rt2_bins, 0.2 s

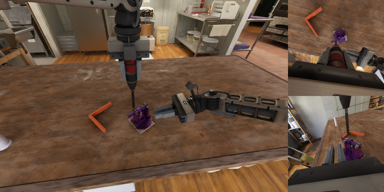R 412 -101 128, 1 98 -22, 100 -1 0, 12. L 471 -13 263, 1 0 -100, 0 -100 0, 37. Base. Camera 124 -11 470, 75 -10 -65, -13 -99 0

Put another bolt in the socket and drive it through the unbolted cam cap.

0 128 128 128 128 128 128 227 128 128 127 128 128 128 255 128 128 128
